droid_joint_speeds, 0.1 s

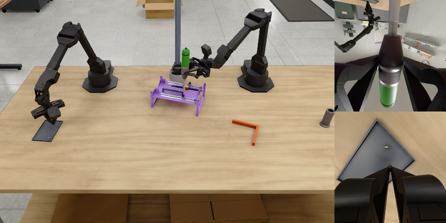R joints -21 22 97 0 61 -62, 459 -625 29, -1 0 -100, -66 76 0, 2. L joints 59 6 124 1 -46 -1, 329 21 246, 51 -85 10, 86 52 1, 36. Camera 1519 -42 956, -78 -1 -63, -1 100 -1

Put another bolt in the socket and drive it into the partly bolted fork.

[0.24, -0.27, 0.00, -0.23, 0.29, 0.02, 1.00, 0.33, -0.20, -0.04, 0.00, 0.28, 0.00, 0.61]
